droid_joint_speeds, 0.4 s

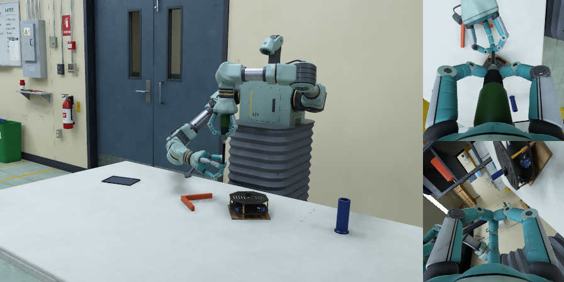R joints 43 29 -56 87 -66 54 -34, 500 45 140, -1 100 -10, -87 -5 -49, 0, tips 0 -8 132, 6 4 133, -7 4 132. L joints 109 18 -98 92 -106 106 -129, 498 42 269, 0 -1 -100, -98 -21 0, 23, tips 0 19 132, 17 -10 132, -17 -10 132. Torso joints 335. Base. Camera 1805 904 538, -80 -57 -18, -58 81 3

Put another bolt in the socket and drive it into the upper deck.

[0.00, 0.00, 0.00, 0.00, 0.00, 0.00, 0.00, 1.00, 0.000, 0.000, 0.000, 0.000, 0.000, 0.000, 0.000, 0.000, 0.000, -0.01, 0.00, 0.01, 0.01, -0.01, 0.01, 0.16, 0.94, 0.000, 0.000, 0.000, 0.000, 0.000, 0.000, 0.000, 0.000, 0.000, 0.000, 0.000, 0.000, 0.000]
